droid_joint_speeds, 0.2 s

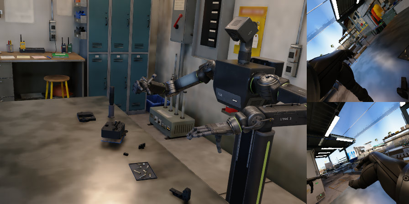R joints 35 49 -31 103 126 -27 -2, 551 -119 337, 1 97 -22, 89 10 45, 26, tips 13 12 105, 13 63 105, 5 37 62, -8 34 56, -18 33 50. L joints 62 87 -68 107 91 -23 -5, 543 371 258, 39 -16 -90, -84 34 -43, 81, tips 12 28 93, 18 -106 93, 3 -106 95, -10 -106 92, -25 -102 73. Torso joints 714. Base. Camera 1172 1163 699, -45 -85 -28, -89 45 6

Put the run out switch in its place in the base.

[0.62, 0.04, -0.87, 0.05, -0.51, 0.04, 1.00, 1.00, 0.010, 0.133, -0.024, 0.015, -0.116, -0.036, 0.000, 0.000, -0.015, 0.000, 0.000, -0.009, 0.004, -0.001, -0.010, 0.00, 0.00, 0.00, 0.00, 0.00, 0.00, 0.00, 0.00, 0.000, 0.000, 0.000, 0.000, 0.000, 0.000, 0.000, 0.000, 0.000, 0.000, 0.000, 0.000, 0.000, 0.000, 0.000, 0.000, 0.000, 0.000, 0.00]
